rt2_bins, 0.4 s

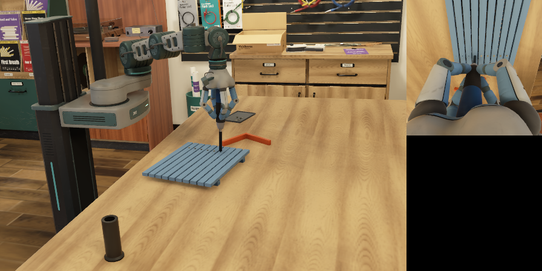R 547 -120 926, 0 -2 -100, -56 83 -2, 24, tips 0 -22 155, 20 0 155, 0 21 155, -21 0 155. Base. Camera 994 -1666 1400, -30 90 -32, 95 30 -5

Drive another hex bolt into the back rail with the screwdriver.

0 128 128 128 128 128 128 240 128 128 128 128 128 128 128 128 128 128 128 128 128 128 128
